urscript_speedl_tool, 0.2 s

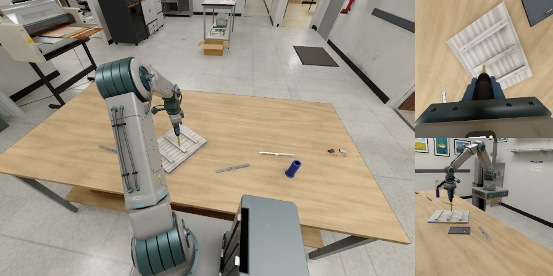R -163 616 640, 0 100 -1, -39 0 92, 29. Base. Head -80 47. Camera 786, 0 73 68, 100 0 0

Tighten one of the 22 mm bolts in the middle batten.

speedl(in_tool([-0.008, 0.005, 0.005, 0.01, -0.01, -0.64]), a=5)
rq_move(210)
set_base([0.000, 0.000, 0.00])
set_head([0.00, 0.00])
